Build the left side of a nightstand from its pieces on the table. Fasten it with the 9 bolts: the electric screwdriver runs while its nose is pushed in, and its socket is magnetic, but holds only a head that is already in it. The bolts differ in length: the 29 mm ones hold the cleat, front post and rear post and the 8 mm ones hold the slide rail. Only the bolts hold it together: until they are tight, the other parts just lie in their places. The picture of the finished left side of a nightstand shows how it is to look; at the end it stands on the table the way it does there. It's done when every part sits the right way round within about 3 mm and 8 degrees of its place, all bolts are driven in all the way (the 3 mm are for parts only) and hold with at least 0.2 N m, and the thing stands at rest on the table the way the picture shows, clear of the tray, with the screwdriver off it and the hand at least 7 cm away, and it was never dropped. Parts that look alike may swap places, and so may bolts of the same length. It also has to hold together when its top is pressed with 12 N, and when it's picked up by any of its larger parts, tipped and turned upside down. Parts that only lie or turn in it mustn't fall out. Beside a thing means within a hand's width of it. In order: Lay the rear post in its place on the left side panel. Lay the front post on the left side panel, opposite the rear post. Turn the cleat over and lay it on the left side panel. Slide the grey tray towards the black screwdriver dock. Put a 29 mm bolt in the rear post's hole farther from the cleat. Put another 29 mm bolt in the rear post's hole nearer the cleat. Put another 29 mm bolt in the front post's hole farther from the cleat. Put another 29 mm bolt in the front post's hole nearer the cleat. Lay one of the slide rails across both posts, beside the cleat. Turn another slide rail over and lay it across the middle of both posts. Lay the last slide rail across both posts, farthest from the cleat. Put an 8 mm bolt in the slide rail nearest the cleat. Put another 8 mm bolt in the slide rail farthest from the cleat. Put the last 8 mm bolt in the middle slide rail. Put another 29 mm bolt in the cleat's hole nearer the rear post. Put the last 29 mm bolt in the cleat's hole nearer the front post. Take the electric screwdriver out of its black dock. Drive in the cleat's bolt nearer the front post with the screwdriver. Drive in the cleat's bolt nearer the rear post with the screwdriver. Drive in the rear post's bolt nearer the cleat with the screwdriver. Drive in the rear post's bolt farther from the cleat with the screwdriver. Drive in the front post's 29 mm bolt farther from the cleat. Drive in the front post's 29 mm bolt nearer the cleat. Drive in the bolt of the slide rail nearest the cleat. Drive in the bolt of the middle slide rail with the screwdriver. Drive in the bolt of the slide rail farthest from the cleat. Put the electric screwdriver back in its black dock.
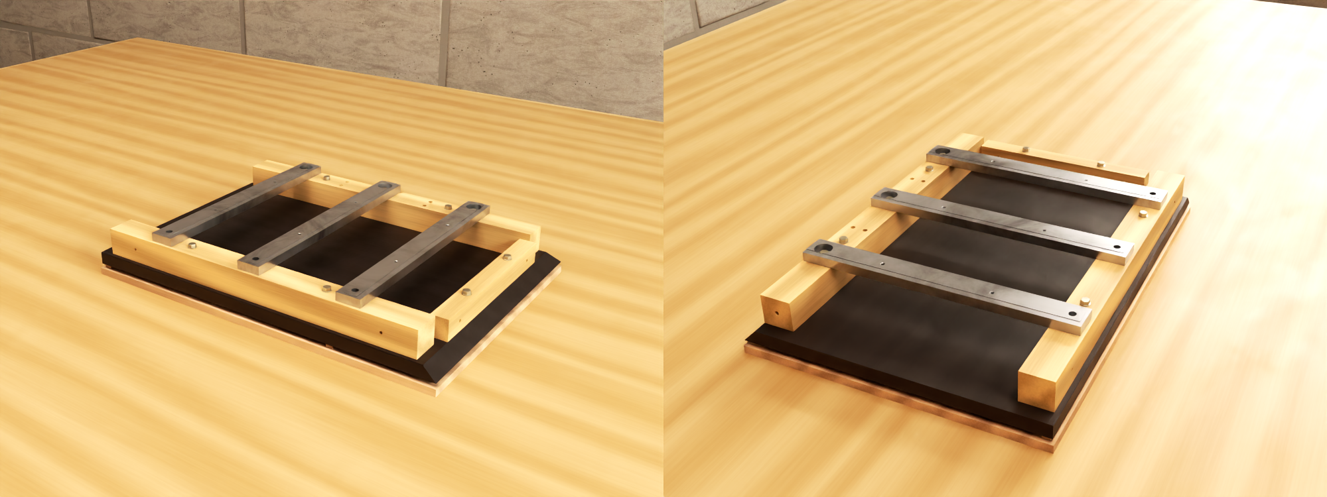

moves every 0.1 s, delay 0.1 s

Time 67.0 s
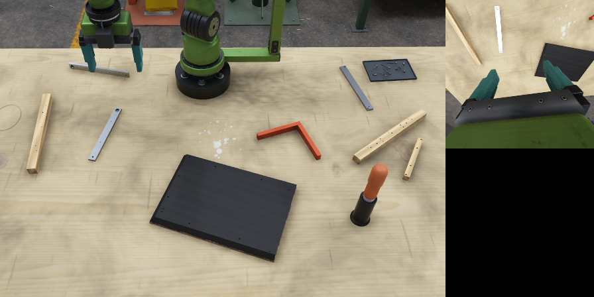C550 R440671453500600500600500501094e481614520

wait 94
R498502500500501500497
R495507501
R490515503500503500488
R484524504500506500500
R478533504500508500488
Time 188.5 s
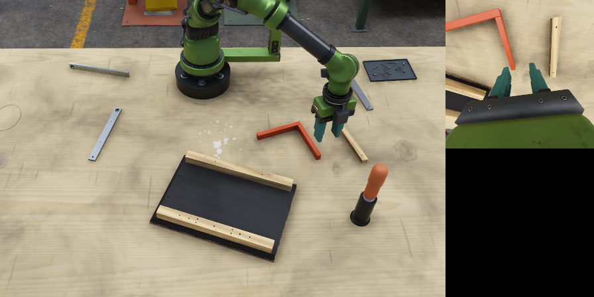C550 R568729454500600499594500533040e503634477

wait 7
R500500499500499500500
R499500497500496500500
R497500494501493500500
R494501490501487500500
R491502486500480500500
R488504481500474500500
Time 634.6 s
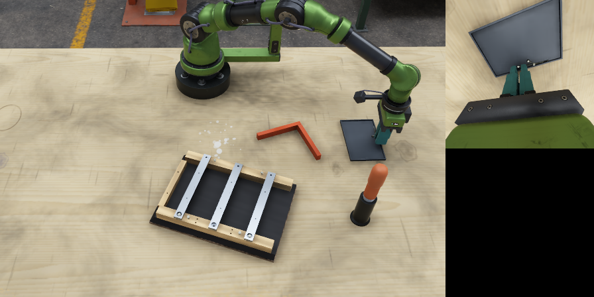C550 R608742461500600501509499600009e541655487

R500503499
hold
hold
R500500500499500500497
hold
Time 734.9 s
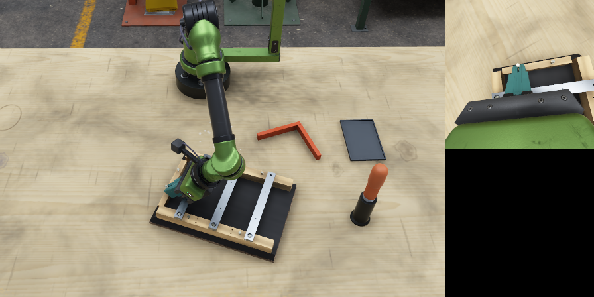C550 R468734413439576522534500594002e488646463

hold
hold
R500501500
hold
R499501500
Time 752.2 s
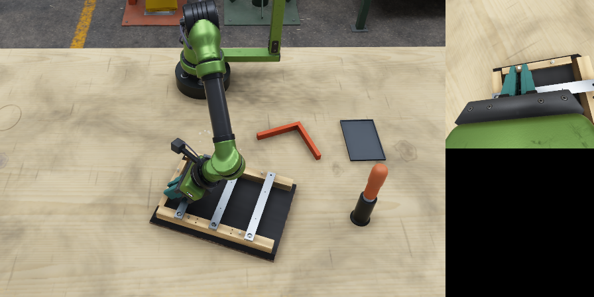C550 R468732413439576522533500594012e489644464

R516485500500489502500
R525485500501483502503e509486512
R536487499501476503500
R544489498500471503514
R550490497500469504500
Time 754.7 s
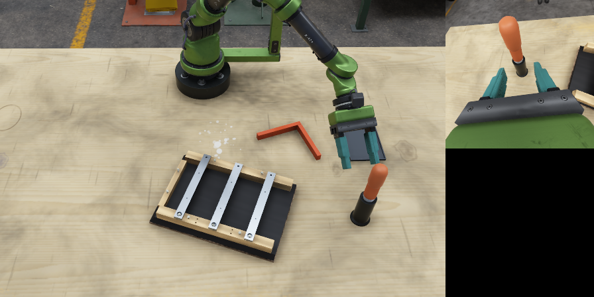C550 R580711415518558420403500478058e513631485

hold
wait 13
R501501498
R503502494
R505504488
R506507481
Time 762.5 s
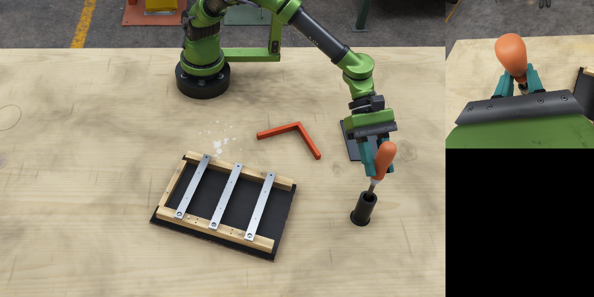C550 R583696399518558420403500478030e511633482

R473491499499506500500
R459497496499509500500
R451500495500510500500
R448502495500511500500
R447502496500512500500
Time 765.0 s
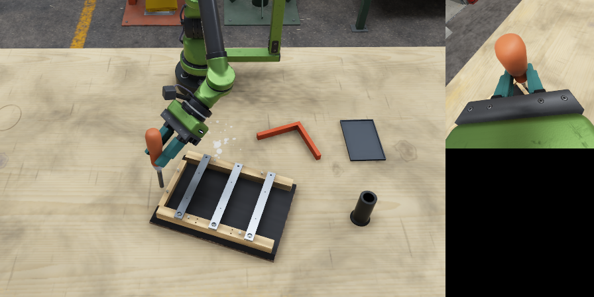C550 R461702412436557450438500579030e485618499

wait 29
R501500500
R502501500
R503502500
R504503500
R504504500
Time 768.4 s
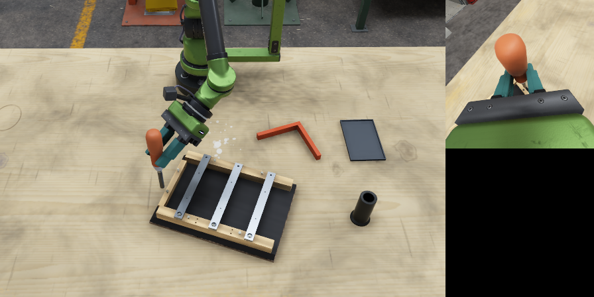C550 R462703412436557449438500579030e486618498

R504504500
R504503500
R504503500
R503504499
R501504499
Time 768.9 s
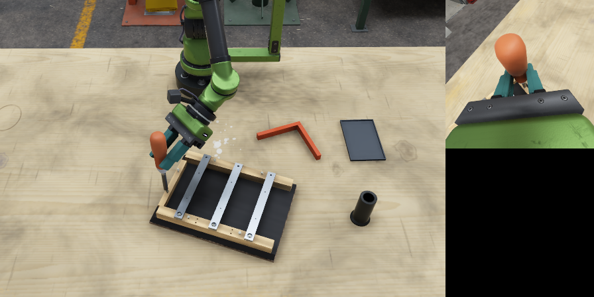C550 R464705412436557449438500579030e486619496

R501503500
R501502500
R501502500
R500502501
R500502501
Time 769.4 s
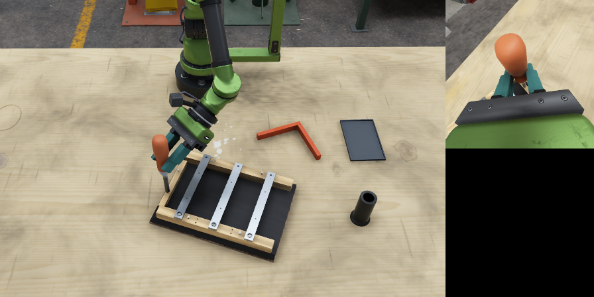C550 R464707412436557449438500579030e486620495

R500503501
hold
R500503501
R500504501
hold
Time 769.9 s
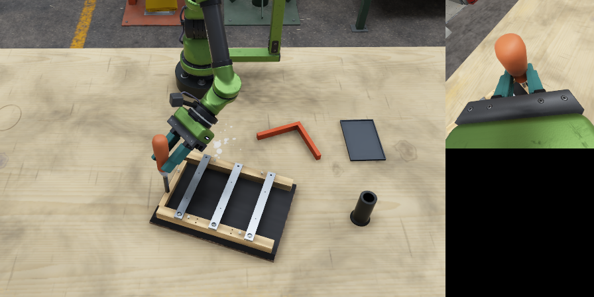C550 R464707412435557449438500579030e487620495

R500505500
hold
R501504501
hold
hold
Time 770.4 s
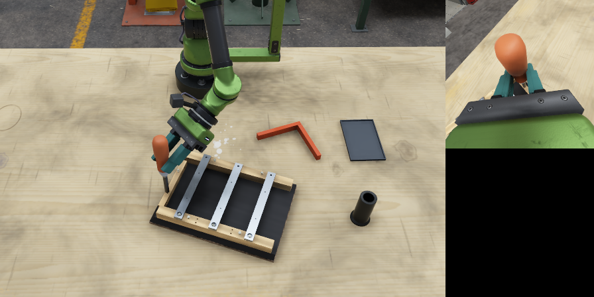C550 R464708412435556449438500579030e487620494

hold
hold
hold
hold
hold
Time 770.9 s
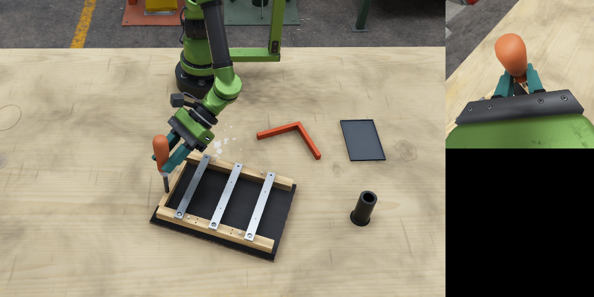C550 R464708412435556449438500579030e487620494

R501505501
hold
R501505500
R500505500
R500505501
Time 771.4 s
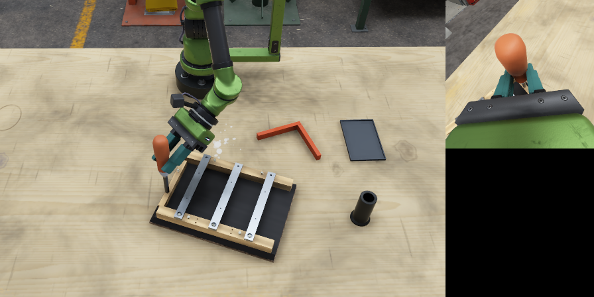C550 R464708412435556449438500579030e487620494

R501505501
hold
R501505500
hold
R500505501
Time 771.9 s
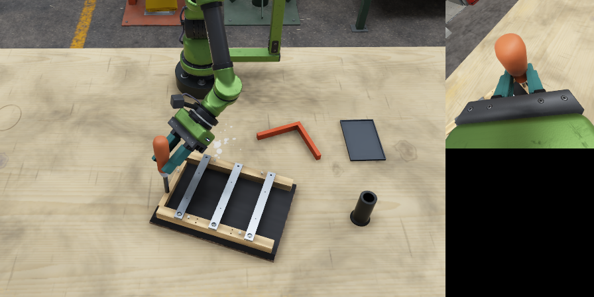C550 R464708412435556449438500579030e487620494

hold
R501505501
hold
R501505500
hold
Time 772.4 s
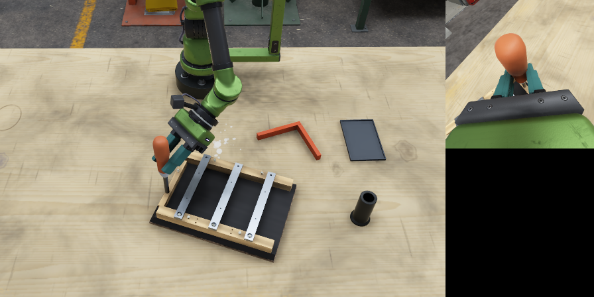C550 R464709413435556449438500579030e487620494

hold
R500505501
hold
hold
hold
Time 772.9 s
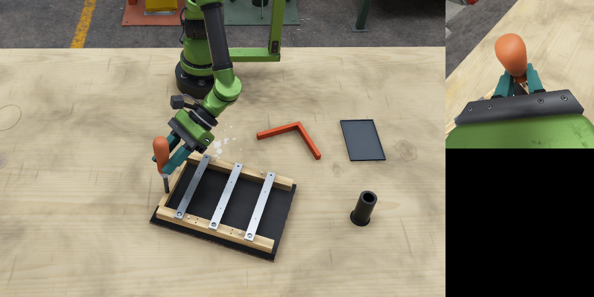C550 R464709412435556449438500579030e487620494

R501505500
hold
hold
hold
hold
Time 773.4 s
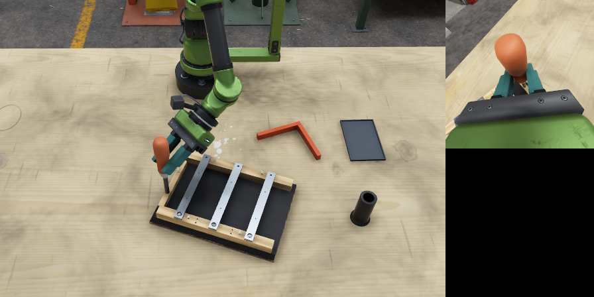C550 R464709412435556449438500579030e487620493

R501505501
hold
hold
hold
R500505501
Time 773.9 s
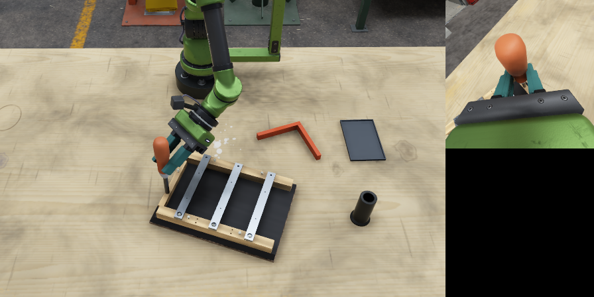C550 R464709412435556449438500579030e487621493

hold
hold
R501505500
hold
R501505501
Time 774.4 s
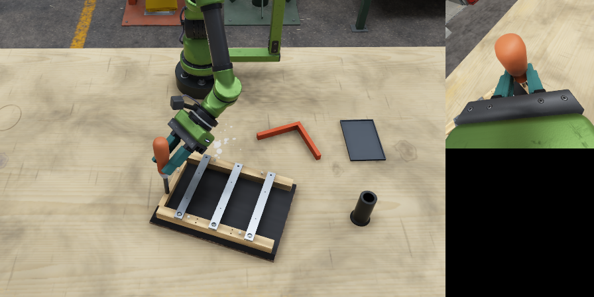C550 R464709412435556449438500579030e487621493

hold
hold
hold
R500505501
R500505501
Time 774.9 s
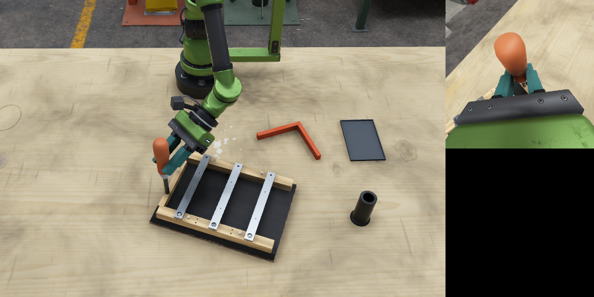C550 R465710412436556448437500578029e487621493

hold
hold
hold
hold
hold
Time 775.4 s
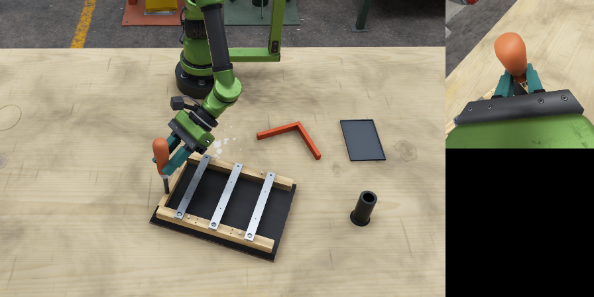C550 R464710412435556449438500579029e487621493

hold
hold
hold
hold
hold
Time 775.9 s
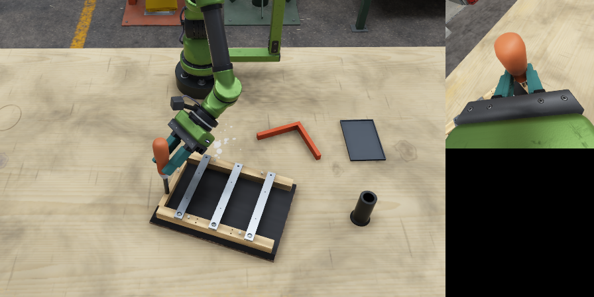C550 R464710412435556449438500579029e487621493

hold
hold
hold
hold
hold
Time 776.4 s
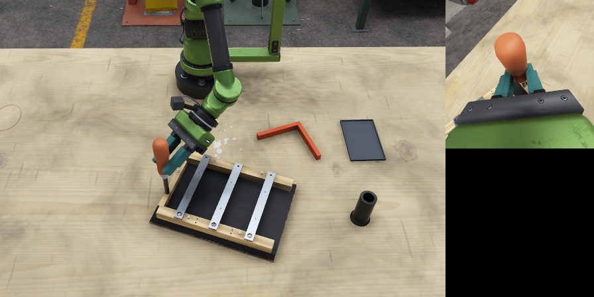C550 R464710412435556449438500579029e487621493

hold
hold
hold
hold
hold
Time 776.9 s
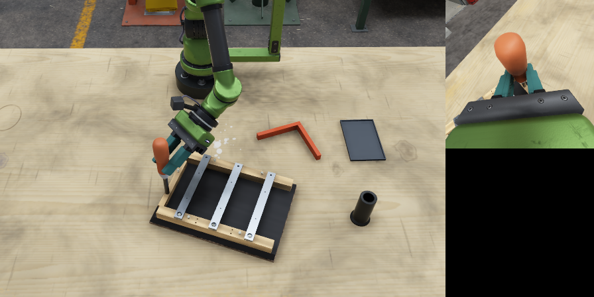C550 R464710412435556449438500579029e487621493

hold
hold
hold
hold
hold
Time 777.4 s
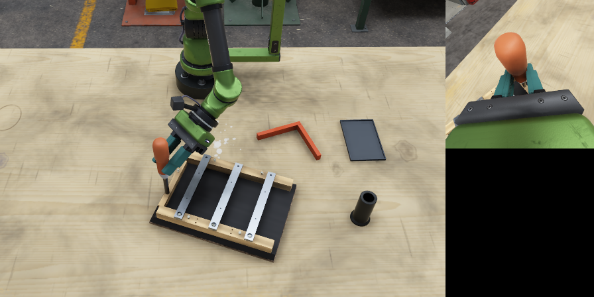C550 R464710412435556449438500579029e487621493

hold
hold
hold
hold
hold
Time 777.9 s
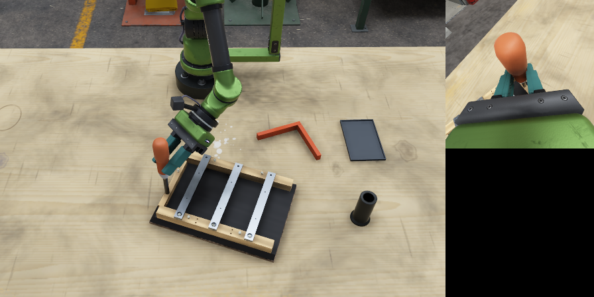C550 R464710412435556449438500579029e487621493

hold
R500503501
R499501500
R499495500
R500489499
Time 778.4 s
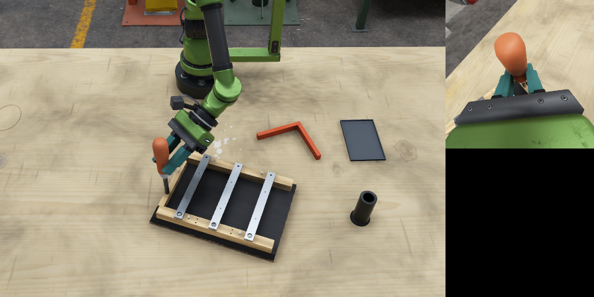C550 R464709412435557449438500579029e487620493

R500483500
R501479503
R502482510
R504488519
R506495526
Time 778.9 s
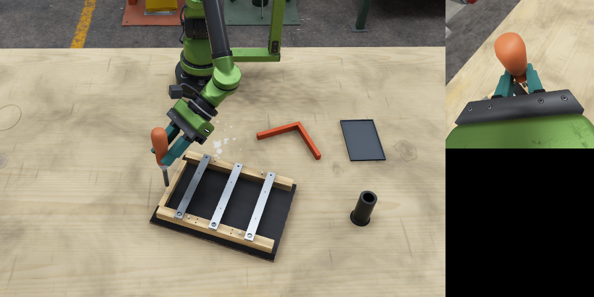C550 R465701415436557449438500579029e486617503

R507501531
R506503527
R503503520
R501502511
hold
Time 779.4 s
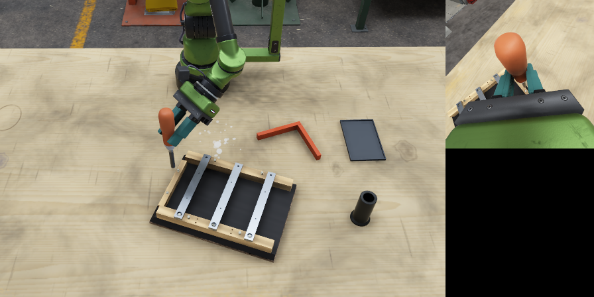C550 R467701427436557449438500579029e487615510

hold
hold
hold
hold
hold
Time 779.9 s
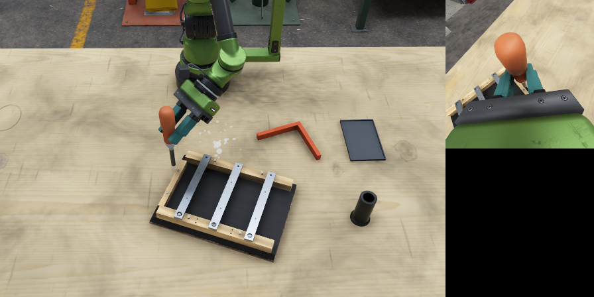C550 R467702428436557449438500579029e487615511

hold
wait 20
R501500501
R501501501
R502502500
R503503500
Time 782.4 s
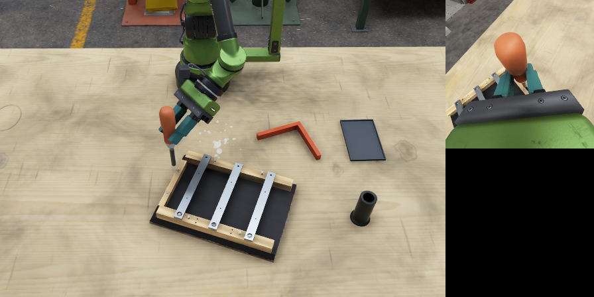C550 R468702429436557449438500579029e487615511

R504503500
R503504500
R503504500
R503504500
R503504500
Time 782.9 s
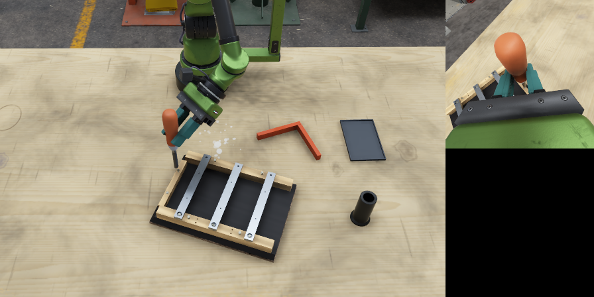C550 R469704429436557449438500579029e488615508

R502504500
R502503500
R501503500
R500503500
R500503501
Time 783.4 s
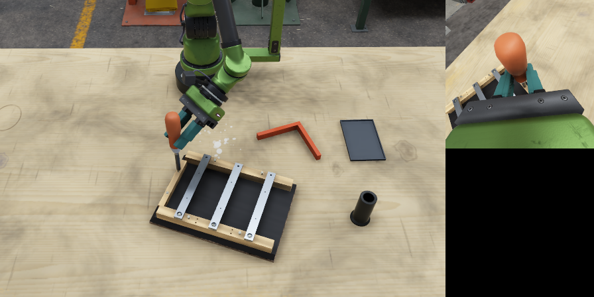C550 R470706428436557449438500579029e488616506

R500502501
R501503501
hold
R500503501
R500504501
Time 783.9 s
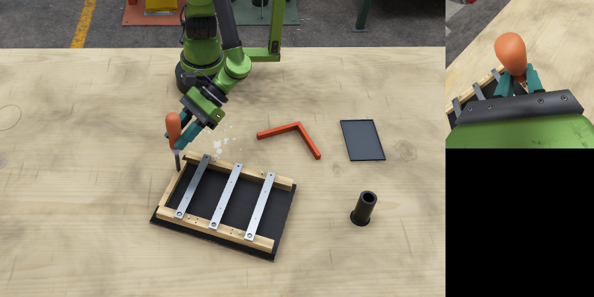C550 R470707429435557449438500579029e488616506

hold
R501504501
hold
R500505502
R500505502
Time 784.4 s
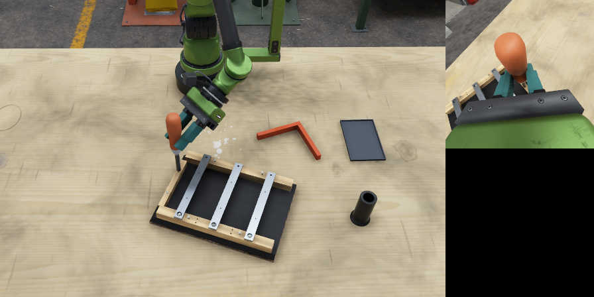C550 R471707429435556448438501579029e488616505

hold
hold
hold
hold
R501503501501500499500
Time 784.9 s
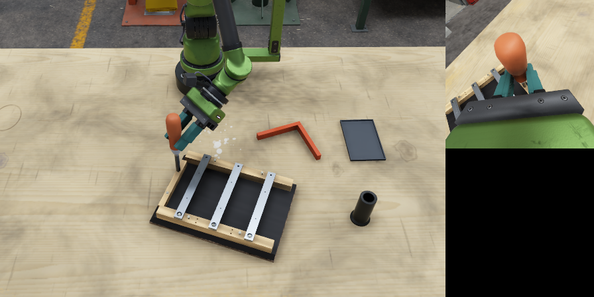C550 R470708429435556449438500579029e488616505

hold
R501504501
hold
hold
R501504501
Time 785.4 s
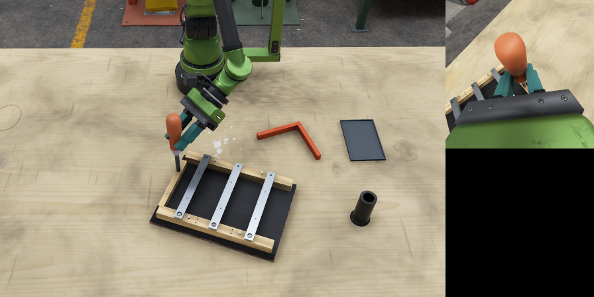C550 R470708429435556449438500579029e488616504

hold
R500504501
R500504501
R500504501
R501504501
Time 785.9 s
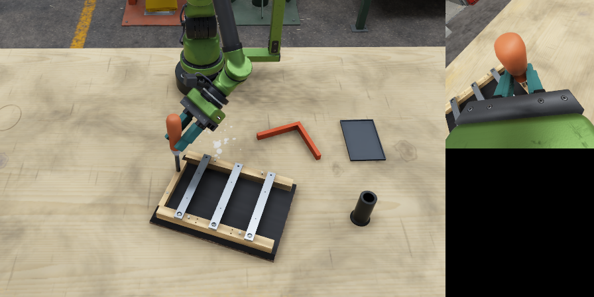C550 R470708429435556449438500579029e488616504

R501505501
hold
hold
hold
hold
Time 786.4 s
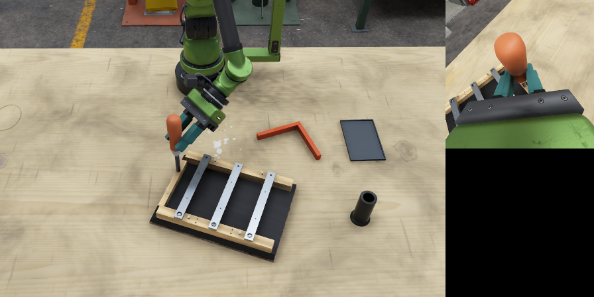C550 R470709429435556449438500579029e488617504

R500504501
R500505501
hold
hold
hold
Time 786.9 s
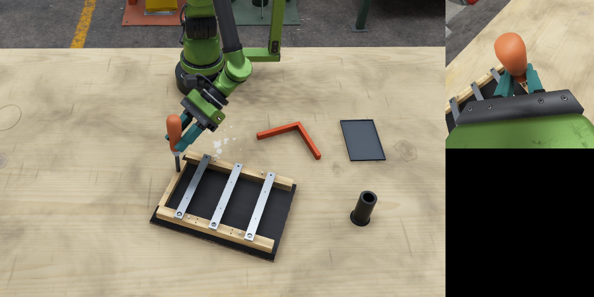C550 R470709429435556449438500579029e488617504

hold
hold
hold
R500505501
hold
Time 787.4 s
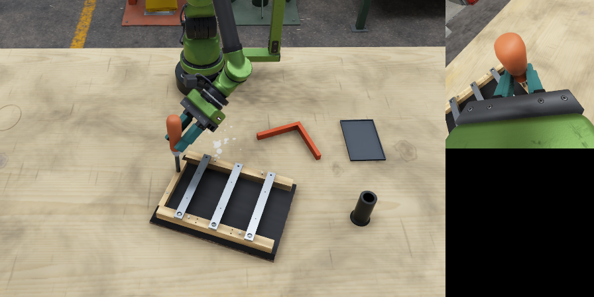C550 R470709429435556449438500579029e488617504

hold
hold
hold
hold
hold
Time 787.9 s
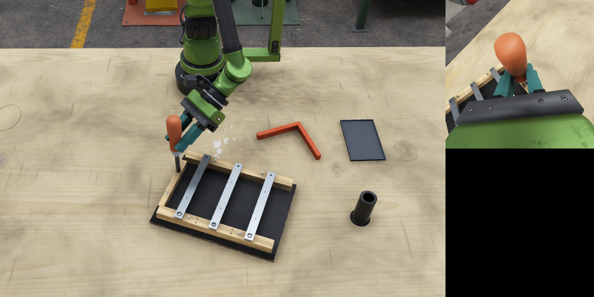C550 R470709429435556449438500579029e488617503

R501505501
hold
R500504501
hold
hold
